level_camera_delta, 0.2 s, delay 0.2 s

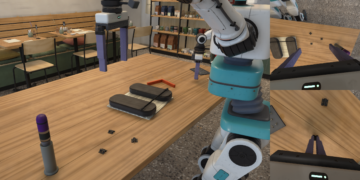R 418 528 1432, -1 100 0, -26 0 -97, 10. L -72 224 754, 0 100 0, -44 0 -90, 128. Base. Camera 565, 0 40 92, 100 0 0

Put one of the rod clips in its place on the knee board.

R467424466499479499490 L500500500
